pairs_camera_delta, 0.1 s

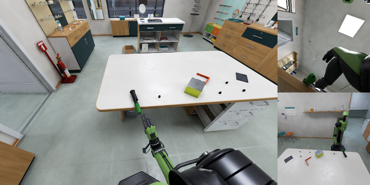R 33 182 691, -34 -68 64, -8 -66 -75, 75, tips 15 2 124, 23 92 126, 6 92 125, -10 40 66. Base. Head -20 45. Camera 1406, 0 -71 -71

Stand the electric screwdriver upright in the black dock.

position x=-11 y=-7 z=+17 rotation rx=-0.5 ry=-0.4 rz=+1.1 grip=-21 thumb thumb_x=+1 thumb_y=+17 thumb_z=+0 index index_x=+0 index_y=-9 index_z=+0 middle middle_x=+0 middle_y=-9 middle_z=-1 ring ring_x=+0 ring_y=+0 ring_z=-3 | base forward=+0 left=+0 turn_left=+0.0 | head pan=-0.1 tilt=+0.0
